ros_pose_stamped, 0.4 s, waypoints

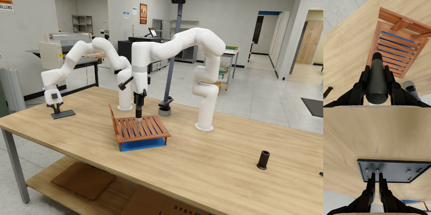R 429 -666 39, 14 35 -93, -92 39 0, 8. L 497 57 288, 1 0 -100, -50 -87 0, 32. Camera 1315 540 646, -85 -37 -38, -42 91 5
right_pose: {position: {x: 0.4295, y: -0.6661, z: 0.0393}, orientation: {x: -0.543, y: 0.818, z: 0.107, w: 0.159}}
right_gripper: {position: 0.0080}
left_pose: {position: {x: 0.4968, y: 0.0571, z: 0.2881}, orientation: {x: 0.966, y: -0.259, z: 0.005, w: 0.001}}
left_gripper: {position: 0.0318}

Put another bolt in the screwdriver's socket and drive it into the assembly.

right_pose: {position: {x: 0.4290, y: -0.6653, z: 0.0324}, orientation: {x: -0.541, y: 0.819, z: 0.107, w: 0.159}}
right_gripper: {position: 0.0090}
left_pose: {position: {x: 0.4971, y: 0.0569, z: 0.2831}, orientation: {x: 0.966, y: -0.259, z: 0.005, w: 0.000}}
left_gripper: {position: 0.0000}
